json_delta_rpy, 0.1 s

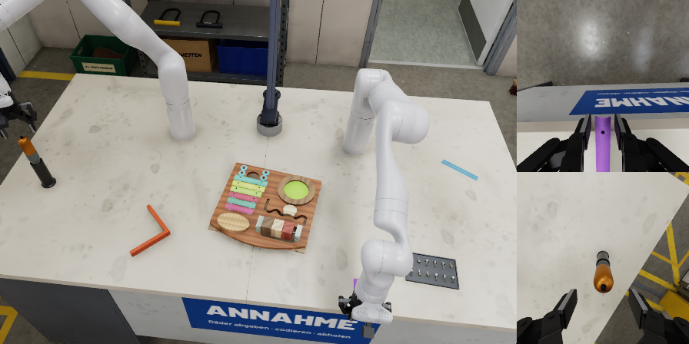R 360 -736 248, 0 0 -100, 45 -90 0, 70. L 729 309 24, 0 1 -100, -3 -100 -1, 34. Camera 1191 87 1103, -65 -7 -75, -11 99 0

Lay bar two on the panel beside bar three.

{}
